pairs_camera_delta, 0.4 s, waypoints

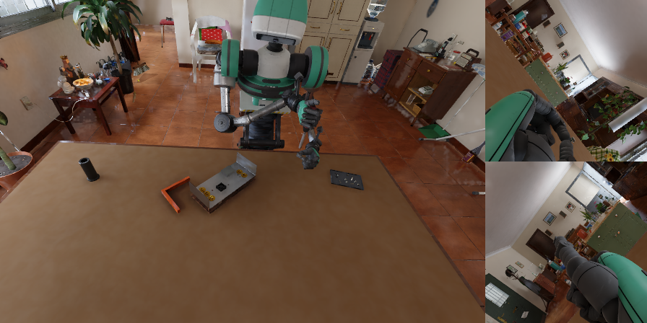R 305 -161 780, 82 37 -43, -57 46 -68, 0, tips 67 94 79, 22 39 72, 5 33 61, -11 32 61, -28 42 71. L 247 -12 955, -87 13 -48, -46 -55 69, 0, tips 18 -39 106, 19 -52 108, 6 -44 70, -10 -40 63, -21 -39 57. Base. Camera 1515, 7 -73 -68

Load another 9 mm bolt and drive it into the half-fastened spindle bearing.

R: position x=-2 y=+12 z=+11 rotation rx=+0.2 ry=-0.1 rz=+0.2 thumb thumb_x=-3 thumb_y=+1 thumb_z=+0 index index_x=+0 index_y=+0 index_z=-4 middle middle_x=+0 middle_y=+2 middle_z=-4 ring ring_x=+0 ring_y=+1 ring_z=-3 little little_x=+0 little_y=+1 little_z=-1 | L: position x=-17 y=-2 z=-7 rotation rx=+0.3 ry=-5.8 rz=+1.9 thumb thumb_x=+0 thumb_y=-1 thumb_z=+0 index index_x=+0 index_y=+1 index_z=-1 middle middle_x=+0 middle_y=+0 middle_z=+0 ring ring_x=+0 ring_y=+0 ring_z=-1 little little_x=+0 little_y=+0 little_z=+0 | base forward=+0 left=+0 turn_left=+0.0
